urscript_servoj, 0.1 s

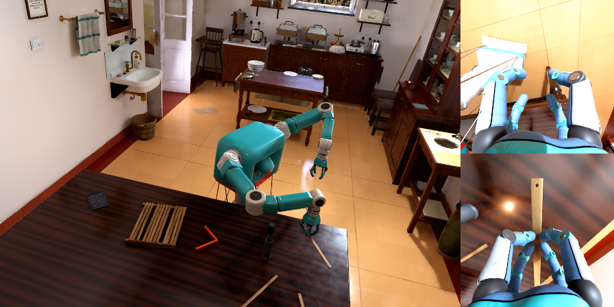R joints 75 46 -57 81 82 -98 40, 546 -223 901, 0 1 -100, 99 15 1, 14, tips 0 -14 121, 14 0 122, 0 14 122, -16 0 122. L joints 113 79 -108 132 -77 67 123, 350 269 931, 0 0 -100, 56 83 0, 50, tips 0 32 124, 32 0 123, 0 -32 123, -32 0 123. Torso joints 381. Base. Camera 990 -1567 2069, -51 71 -49, 78 62 8
servoj([1.3128, 0.7977, -1.0006, 1.4071, 1.4266, -1.7031, 0.6900]) # right
rq_move(226) # right
set_thumb([0.000, -0.014, 0.121]) # right
set_index([0.014, 0.000, 0.122]) # right
set_middle([0.000, 0.014, 0.122]) # right
set_ring([-0.016, 0.000, 0.122]) # right
servoj([1.9723, 1.3739, -1.8930, 2.2998, -1.3412, 1.1740, 2.1501]) # left
rq_move(154) # left
set_thumb([0.000, 0.032, 0.124]) # left
set_index([0.032, 0.000, 0.123]) # left
set_middle([0.000, -0.032, 0.123]) # left
set_ring([-0.032, 0.000, 0.123]) # left
set_torso([0.381])
set_base([0.000, 0.000, 0.0000])

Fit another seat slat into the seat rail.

servoj([1.3531, 0.8870, -0.9577, 1.4884, 1.5026, -1.7815, 0.7104]) # right
rq_move(255) # right
set_thumb([0.000, 0.000, 0.113]) # right
set_index([-0.008, 0.000, 0.108]) # right
set_middle([0.000, -0.009, 0.107]) # right
set_ring([0.007, 0.000, 0.108]) # right
servoj([1.9744, 1.3749, -1.8919, 2.3006, -1.3399, 1.1756, 2.1503]) # left
rq_move(152) # left
set_base([0.000, 0.000, 0.0004])
